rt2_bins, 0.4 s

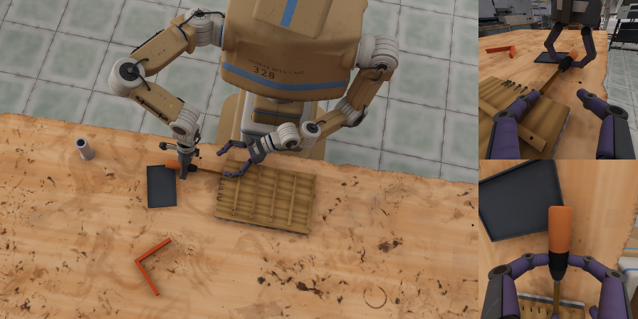R 379 -272 21, 13 -2 -99, -99 3 -13, 23, tips 0 -20 130, 0 20 130. L 345 -152 33, 42 -84 -35, -90 -44 -1, 60, tips 0 38 146, 0 -38 147. Base. Camera 995 -35 1742, -37 -4 -93, -16 99 2

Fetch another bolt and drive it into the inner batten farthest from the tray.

0 128 129 128 128 128 128 237 128 128 128 128 128 128 128 128 128 128 128 128 135 128 128 128 128 128 128 128 128 128
